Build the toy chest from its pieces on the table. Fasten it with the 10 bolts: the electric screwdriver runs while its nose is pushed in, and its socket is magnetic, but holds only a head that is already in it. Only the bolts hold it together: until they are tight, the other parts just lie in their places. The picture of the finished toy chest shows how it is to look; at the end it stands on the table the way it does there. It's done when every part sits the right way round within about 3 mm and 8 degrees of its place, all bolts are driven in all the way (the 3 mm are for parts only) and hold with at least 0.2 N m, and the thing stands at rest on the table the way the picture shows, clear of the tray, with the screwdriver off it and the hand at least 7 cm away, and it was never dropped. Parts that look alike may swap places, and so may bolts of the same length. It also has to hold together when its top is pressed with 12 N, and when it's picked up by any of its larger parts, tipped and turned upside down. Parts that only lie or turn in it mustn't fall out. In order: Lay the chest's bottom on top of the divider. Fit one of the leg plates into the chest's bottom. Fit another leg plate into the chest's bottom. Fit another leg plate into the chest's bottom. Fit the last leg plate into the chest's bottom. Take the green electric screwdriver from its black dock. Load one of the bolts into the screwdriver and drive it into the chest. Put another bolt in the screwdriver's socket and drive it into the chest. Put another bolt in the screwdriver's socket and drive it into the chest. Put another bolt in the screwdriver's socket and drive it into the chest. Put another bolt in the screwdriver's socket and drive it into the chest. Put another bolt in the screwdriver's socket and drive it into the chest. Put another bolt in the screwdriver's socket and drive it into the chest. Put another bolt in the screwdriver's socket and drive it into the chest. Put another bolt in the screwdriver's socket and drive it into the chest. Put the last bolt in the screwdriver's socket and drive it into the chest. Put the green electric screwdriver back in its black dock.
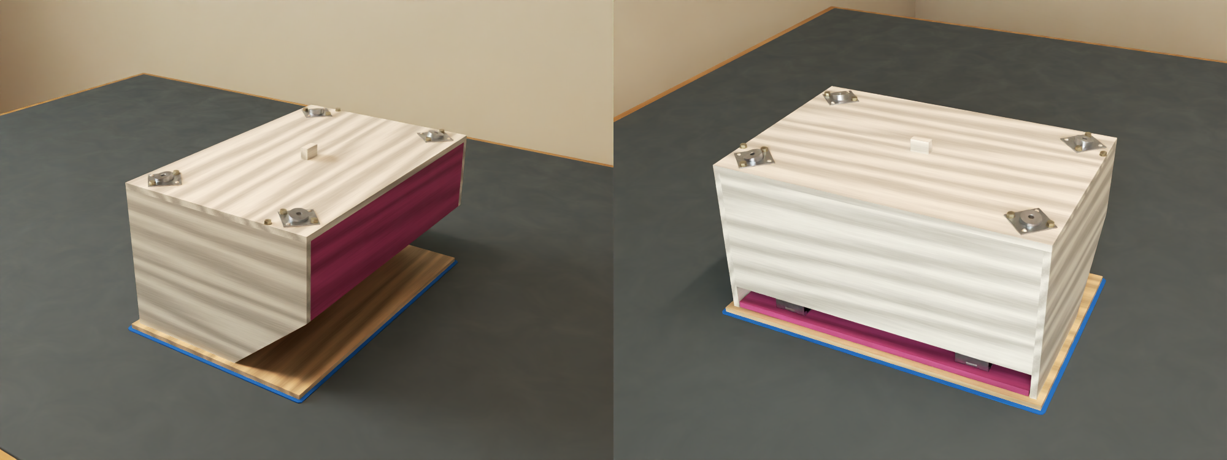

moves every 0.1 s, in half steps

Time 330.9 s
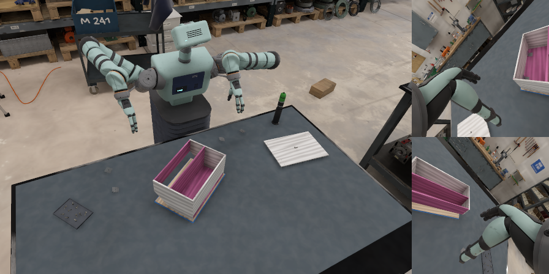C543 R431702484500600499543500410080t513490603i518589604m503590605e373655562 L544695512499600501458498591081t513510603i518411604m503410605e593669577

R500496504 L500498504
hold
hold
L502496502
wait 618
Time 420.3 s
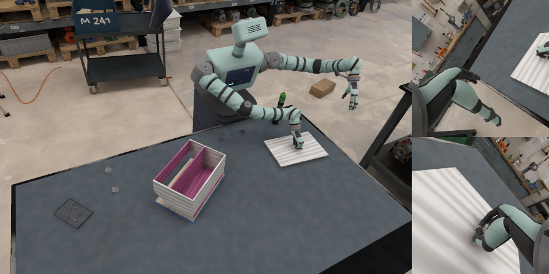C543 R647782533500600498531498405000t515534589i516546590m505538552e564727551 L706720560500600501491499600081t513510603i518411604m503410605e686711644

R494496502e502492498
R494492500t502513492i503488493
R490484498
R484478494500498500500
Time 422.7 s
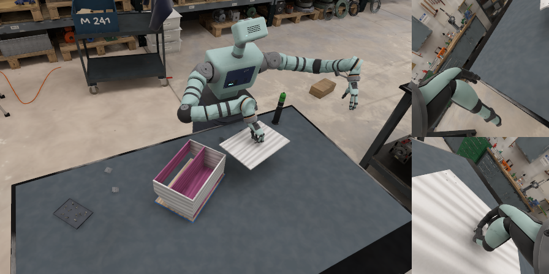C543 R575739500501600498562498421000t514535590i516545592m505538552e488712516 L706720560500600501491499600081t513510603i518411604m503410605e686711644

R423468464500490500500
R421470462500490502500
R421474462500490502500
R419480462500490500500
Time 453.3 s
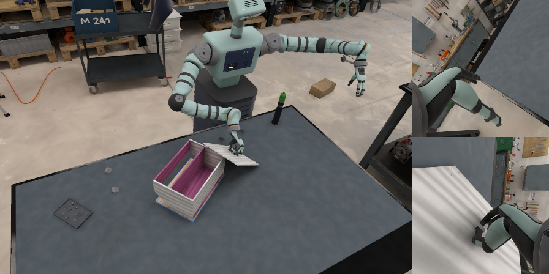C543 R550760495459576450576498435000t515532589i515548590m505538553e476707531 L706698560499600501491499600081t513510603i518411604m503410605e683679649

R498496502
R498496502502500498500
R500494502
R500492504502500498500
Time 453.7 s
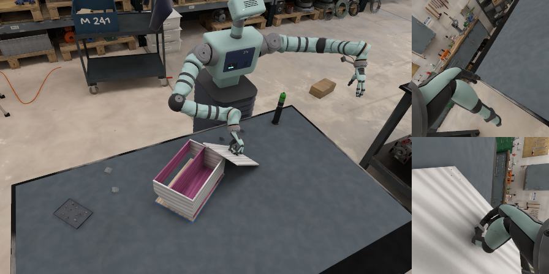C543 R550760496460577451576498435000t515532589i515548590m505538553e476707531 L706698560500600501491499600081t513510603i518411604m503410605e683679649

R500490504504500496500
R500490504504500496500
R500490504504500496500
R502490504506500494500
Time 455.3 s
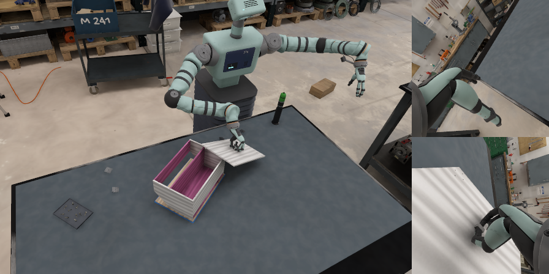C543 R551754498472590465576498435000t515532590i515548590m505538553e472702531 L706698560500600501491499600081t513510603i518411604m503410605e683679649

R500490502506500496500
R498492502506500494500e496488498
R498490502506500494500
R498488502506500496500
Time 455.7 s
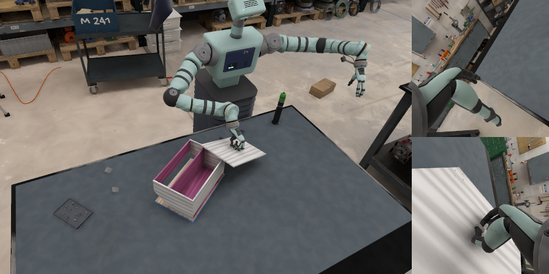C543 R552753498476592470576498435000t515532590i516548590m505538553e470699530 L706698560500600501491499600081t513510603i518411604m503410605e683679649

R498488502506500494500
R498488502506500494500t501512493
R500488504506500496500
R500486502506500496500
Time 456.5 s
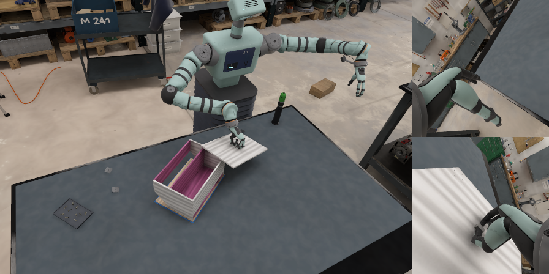C543 R552750498483596478575498434000t515532590i516548590m505538553e468696531 L706698560500600501491499600081t513510603i518411604m503410605e683679649

R498488502506500496500
R500488502506500496500
R500488502506500494500
R498488504506500494500
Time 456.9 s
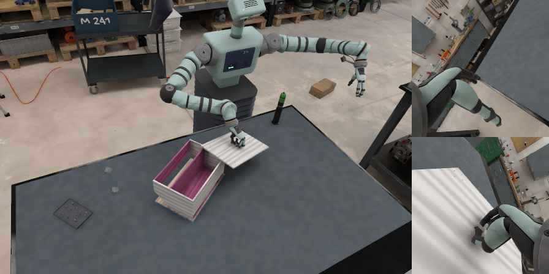C543 R552748499487598483575499434000t515532590i516548590m505538553e467695531 L706698560500600501491499600081t513510603i518411604m503410605e683679649

R496488504506500496500
R498486502506500496500
R498486500506500494500
R498488500506500494500
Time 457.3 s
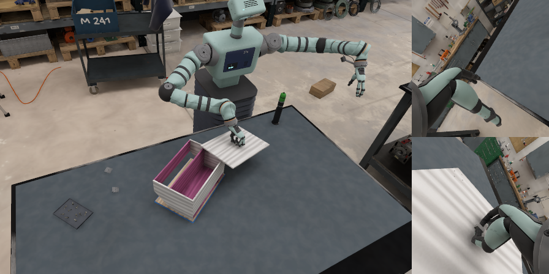C543 R552746499491599487575499434000t515532590i516548590m505538553e465693531 L706698560500600501491499600081t513510603i518411604m503410605e683679649

R498488502506500494500
R498488502506500496500
R496488502506500496500
R496488500506500494500
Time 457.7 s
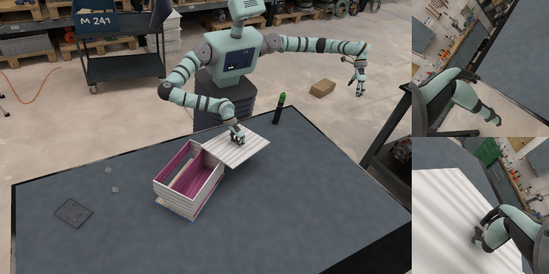C543 R552744499494599492575499434000t515532590i516548590m505538553e464691532 L706698560500600501491499600081t513510603i518411604m503410605e683679649

R496488500506500494500
R498486500506500496500
R498486500506500496500i503487491
R498488500504500496500
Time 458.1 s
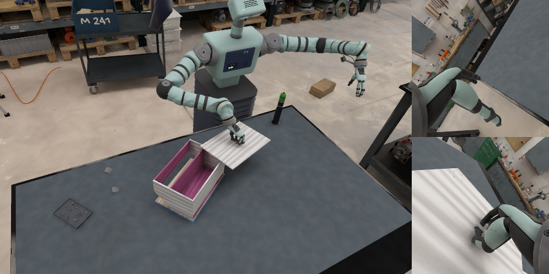C543 R552742499498600496575499434000t515532590i516548590m505538553e463690532 L706698560500600501491499600081t513510603i518411604m503410605e683679649

R498490500504500496500
R498490500504500496500
R498490502
R498492502502500498500
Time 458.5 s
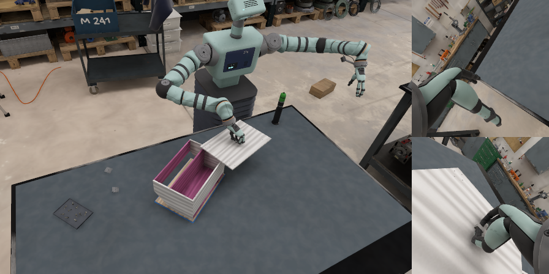C543 R552741499500600499575499434000t515532590i516548590m505538553e462689532 L706698560500600501491499600081t513510603i518411604m503410605e683679649

hold
hold
hold
Rt500512493
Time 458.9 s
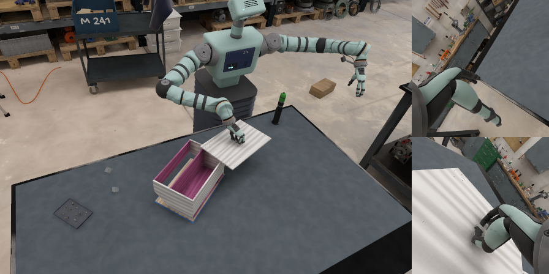C543 R552741498500600499575499434000t515532590i516548590m505538553e462689532 L706698560500600501491499600081t513510603i518411604m503410605e683679649

hold
hold
hold
hold
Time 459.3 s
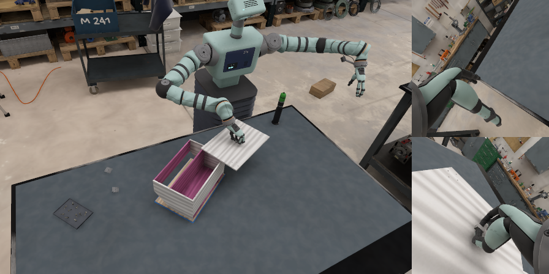C543 R552741498500600499575499434000t514532590i515548590m505538553e462689532 L706698560500600501491499600081t513510603i518411604m503410605e683679649

hold
hold
Rt502512493
hold
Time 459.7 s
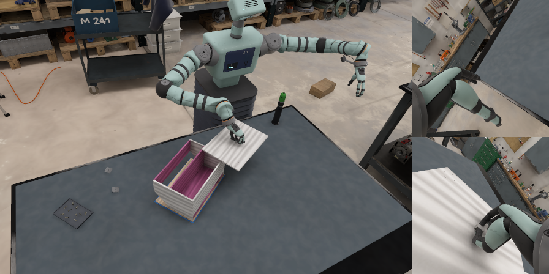C543 R552741498500600499575499434000t514532590i515548590m505538553e462689532 L706698560500600501491499600081t513510603i518411604m503410605e683679649

hold
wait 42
R498494502
hold
R496494500
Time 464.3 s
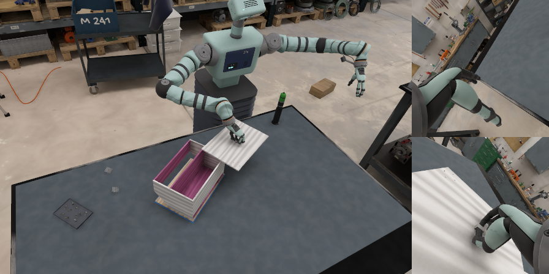C543 R552741498500600499575499434000t514532590i515548590m505538553e462689532 L706698560500600501491499600081t513510603i518411604m503410605e683679649

R494494498
R492492496t503512493
R492492496
R490492496
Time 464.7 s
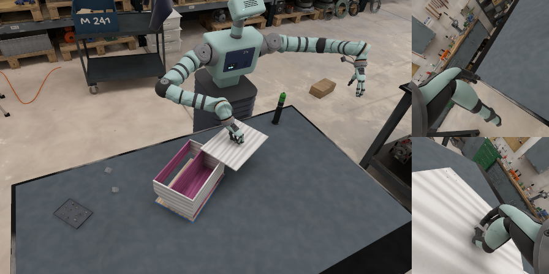C543 R551740497500600499575499434000t515532590i515548590m505538553e461688533 L706698560500600501491499600081t513510603i518411604m503410605e683679649

R486492494
R484490492
R482490490500498500500
R480490488
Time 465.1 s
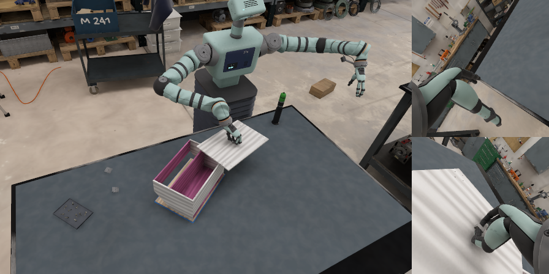C543 R547739495500600499576499435000t515531590i516548590m505537553e459686534 L706698560500600501491499600081t513510603i518411604m503410605e683679649

R478490486
R476492487
R476494487
R476494487500498500500
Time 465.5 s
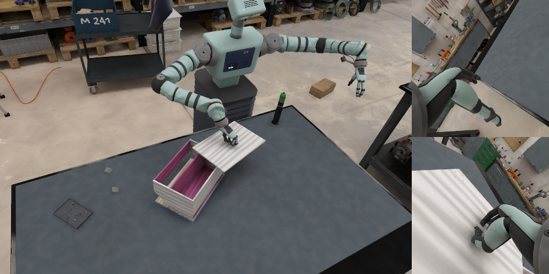C543 R542738492500600499576500435000t516531590i516548590m505538553e456685535 L706698560500600501491499600081t513510603i518411604m503410605e683679649

R476494485
R474494483
R472494485
R472496487500498500500
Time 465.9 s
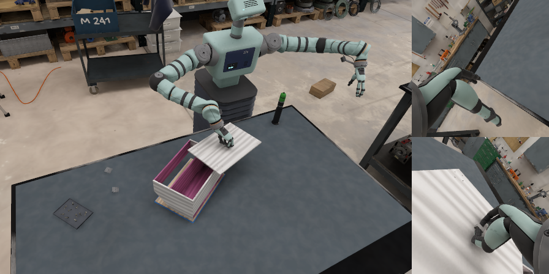C543 R537738488500600500577500436000t516531590i516548590m505538553e454683537 L706698560500600501491499600081t513510603i518411604m503410605e683679649

R472496487t501512493
R474496487
R474496485
R474496485498498500500t501514493i503486490
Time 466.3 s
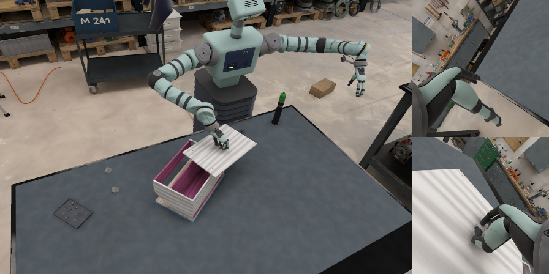C543 R531738484500600499577500437000t515531590i516548590m505537553e452682539 L706698560500600501491499600081t513510603i518411604m503410605e683679649

R474496485
R474496485
R474496485
R474496485500498500500
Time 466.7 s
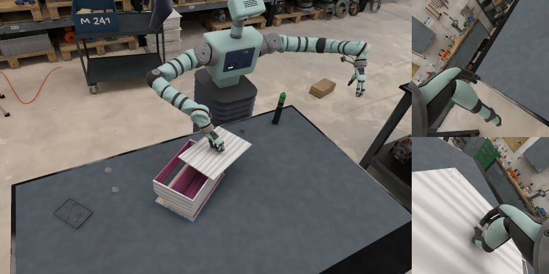C543 R525738480500600499578499438000t515532590i516548591m505538553e450681540 L706698560500600501491499600081t513510603i518411604m503410605e683679649

R474496483
R474494485
R474494485i503485490
R474496487500498500500
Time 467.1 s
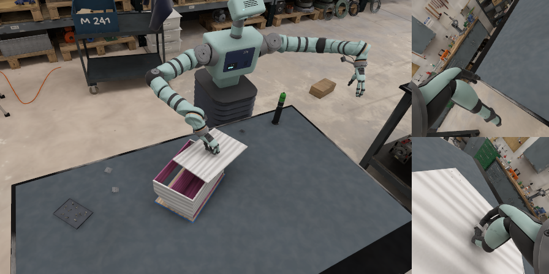C543 R519738476500600499579500438000t515532591i516548591m505538553e449681541 L706698560500600501491499600081t513510603i518411604m503410605e683679649

R476496487
R476496487
R474496485t501514491
R474496485500498500500
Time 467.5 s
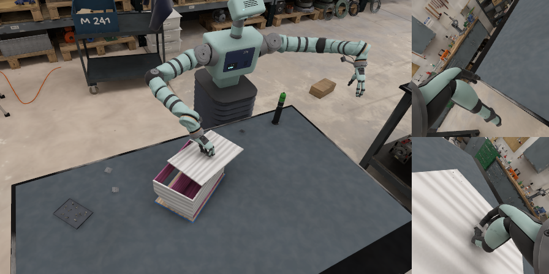C543 R514738473500600500579500439000t515532591i515548591m505537553e449681542 L706698560500600501491499600081t513510603i518411604m503410605e683679649

R474496485
R474494487
R474494487
R476496487
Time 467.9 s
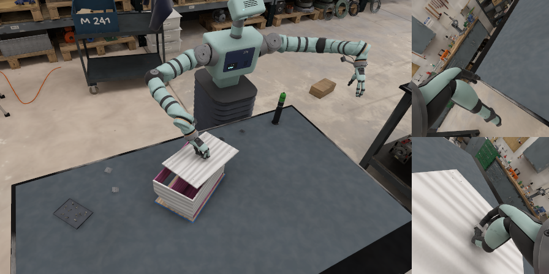C543 R508738469500600500580500440000t515532591i515548591m505537553e448682542 L706698560500600501491499600081t513510603i518411604m503410605e683679649

R476496487500498500500
R476496487
R478498486
R478498486
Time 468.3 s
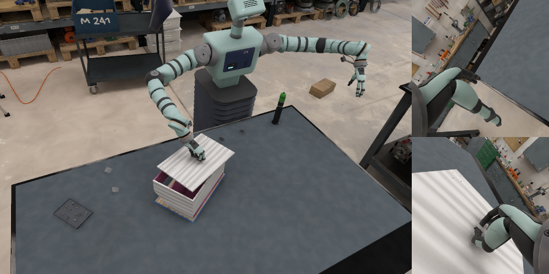C543 R503739466500600500580500440000t515532591i515548591m505537553e449683542 L706698560500600501491499600081t513510603i518411604m503410605e683679649

R480498488
R482500490498498500500e506502494
R484500492
R486500494
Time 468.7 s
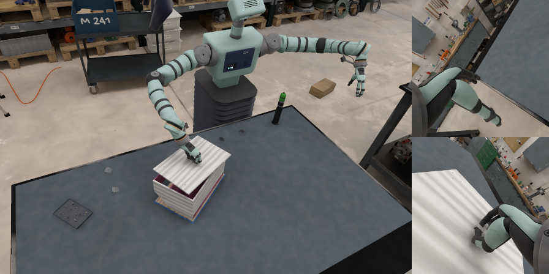C543 R500740463500600499581499441000t515532591i515548591m505537553e449684541 L706698560500600501491499600081t513510603i518411604m503410605e683679649

R490500496
R492498498
R492498498
R494498500
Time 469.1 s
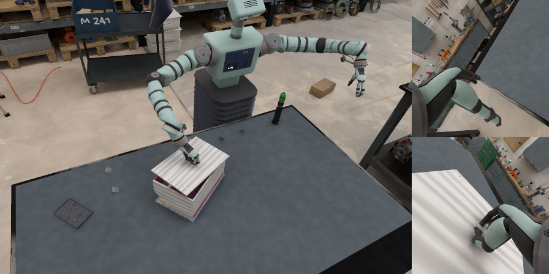C543 R498741462500600499581499441000t515532591i515548591m505537553e450685541 L706698560500600501491499600081t513510603i518411604m503410605e683679649

hold
R498496502
hold
hold
hold
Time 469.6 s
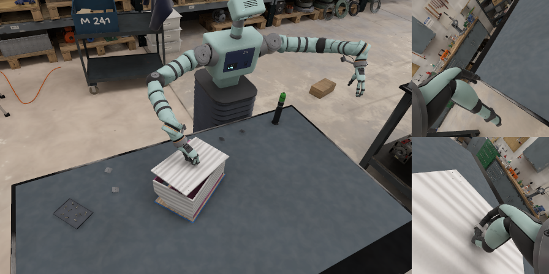C543 R497741462500600499581499441000t515532591i515548591m505537553e450685541 L706698560500600501491499600081t513510603i518411604m503410605e683679649

hold
hold
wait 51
Rt500514491
R498496502502498500500
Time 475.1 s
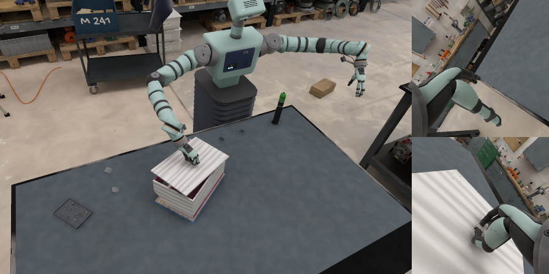C543 R497741462500600499581499441000t515532591i515548591m505537553e450685541 L706698560500600501491499600081t513510603i518411604m503410605e683679649

R500496500502496500500
R500498500502494500500t501514491
R500502500504490498500
R498502500504488498500
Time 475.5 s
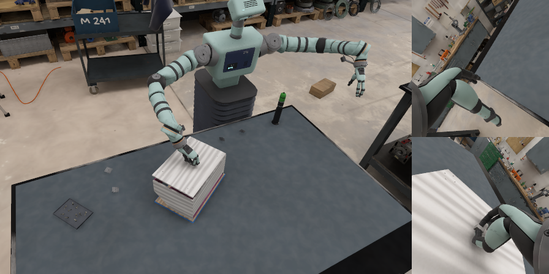C543 R497742462501600502584500445000t514532591i515548591m505537553e452687539 L706698560500600501491499600081t513510603i518411604m503410605e683679649

R498500500502490500500
R500502500502492500500
R500504502502494500500
R500504502502496500500
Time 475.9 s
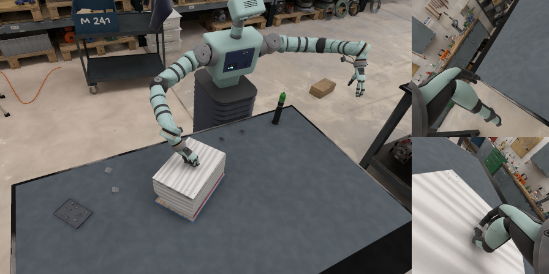C543 R497743461501600504587501450000t514532591i515548591m505537553e454689538 L706698560500600501491499600081t513510603i518411604m503410605e683679649

R500504502500498500500
R500502504
R500500504
R500500502
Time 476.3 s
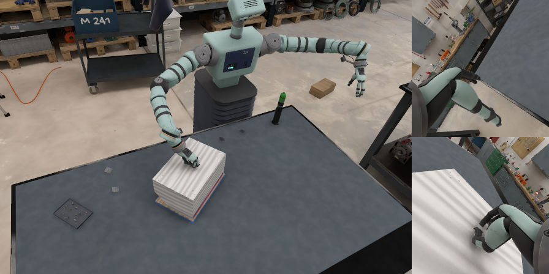C543 R497745461501600504588501452000t515532591i515548591m505537553e455690537 L706698560500600501491499600081t513510603i518411604m503410605e683679649

hold
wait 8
R500498502
R500494502
R500490502
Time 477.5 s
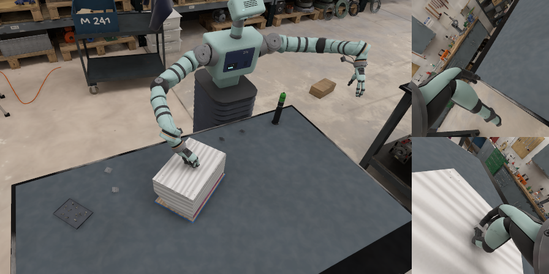C543 R497745461501600504588501452000t515531591i515548591m505537553e455690537 L706698560500600501491499600081t513510603i518411604m503410605e683679649

R502486502500502500500
R502486504500504500500
R502490504500506500500
R500496504
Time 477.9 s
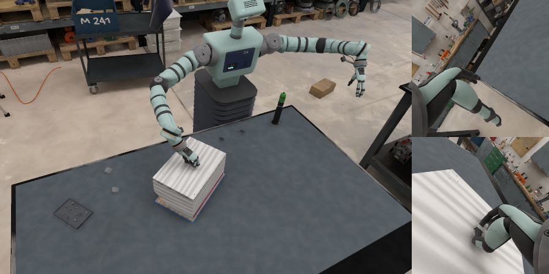C543 R497743461501600504586501449000t514531591i515548591m505537553e454689538 L706698560500600501491499600081t513510603i518411604m503410605e683679649

R500502504
R500504502
R500504502500502500500
hold
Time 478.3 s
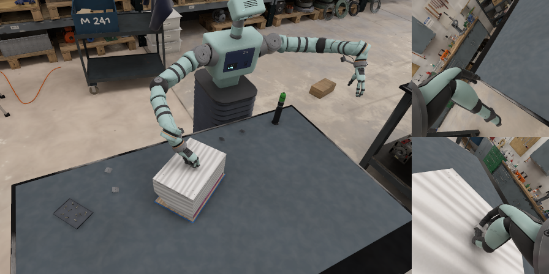C543 R497745461501600504586501449000t514531591i515547591m505537553e454690538 L706698560500600501491499600081t513510603i518411604m503410605e683679649

R500498504
hold
hold
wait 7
R500494502500498500500
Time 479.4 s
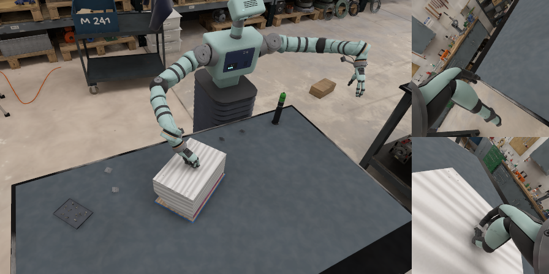C543 R497745461501600504585501448000t514531591i515547591m505537553e454690538 L706698560500600501491499600081t513510603i518411604m503410605e683679649

R498494502
R498494502498498500500
R500494504498496500500
R500496504500496500500
